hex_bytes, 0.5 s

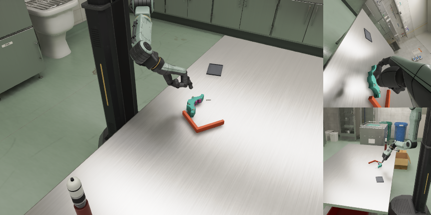R 66 705 976, 24 93 -27, 87 -8 49, 0, tips 42 93 113, 37 131 145, 7 48 78, -13 45 71. Base. Camera 1542, -1 63 78, 100 1 0

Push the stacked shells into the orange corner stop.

78776C86D854609513FFF800800800800800800800800800800800800800800800
